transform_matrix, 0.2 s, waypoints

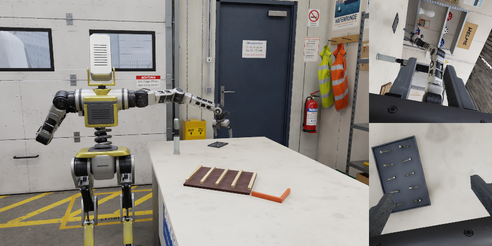R 217 -801 851, 25 -28 -93, -74 -67 0, 110. L 400 73 1044, 0 -100 0, 0 0 100, 40. Base. Camera -1741 -142 1301, 97 -19 -17, -19 -98 0
right matrix: 0.623 -0.741 0.251 0.217 -0.685 -0.672 -0.281 -0.801 0.377 0.003 -0.926 0.851; gripper: 0.110
left matrix: 1.000 0.001 -0.004 0.400 -0.004 0.000 -1.000 0.073 -0.001 1.000 0.000 1.044; gripper: 0.040
base: 0.000 0.000 0.000

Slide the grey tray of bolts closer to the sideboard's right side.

left matrix: 1.000 0.002 -0.003 0.399 -0.003 0.000 -1.000 0.073 -0.002 1.000 0.000 1.044
base: 0.029 0.000 0.000
